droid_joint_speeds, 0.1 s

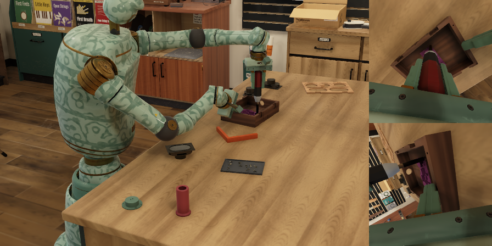R joints 57 -5 -57 76 51 -56 -77, 576 193 64, 42 72 -56, -28 -48 -83, 0. L joints 102 27 -82 54 124 -118 -13, 660 249 158, 0 1 -100, -98 -18 0, 31. Torso joints 226. Base. Camera 631 -1896 855, -13 92 -38, 99 12 -3

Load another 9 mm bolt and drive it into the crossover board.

[0.00, 0.00, 0.00, 0.00, 0.00, 0.00, 0.00, 1.00, -0.02, 0.00, 0.00, 0.02, -0.02, 0.02, 0.00, 0.84, 0.000, 0.000, 0.000, 0.00]
